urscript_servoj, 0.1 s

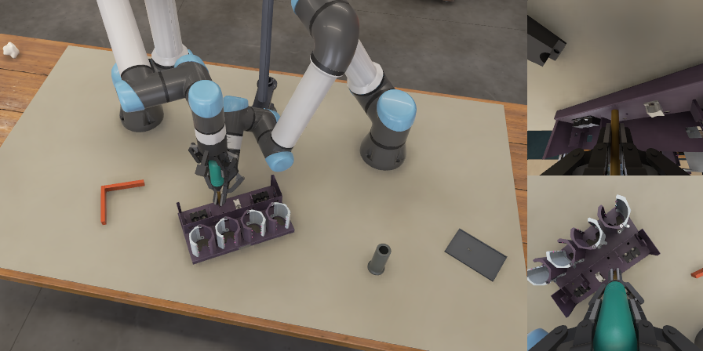R joints 33 0 111 110 89 -142, 377 -55 965, -3 0 -100, -9 -100 0, 36. L joints 58 32 124 187 128 45, 373 -55 817, 74 -2 -67, 3 100 0, 9. Camera 1122 219 2011, -58 -11 -81, -19 98 0
servoj([0.5680, 0.0052, 1.9352, 1.9244, 1.5584, -2.4870]) # right
rq_move(149) # right
servoj([1.0122, 0.5545, 2.1613, 3.2563, 2.2321, 0.7936]) # left
rq_move(227) # left

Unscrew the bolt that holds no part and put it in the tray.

servoj([0.5682, 0.0049, 1.9359, 1.9260, 1.5588, -2.4872]) # right
rq_move(176) # right
servoj([1.0106, 0.5603, 2.1608, 3.2577, 2.2277, 0.7910]) # left
rq_move(239) # left
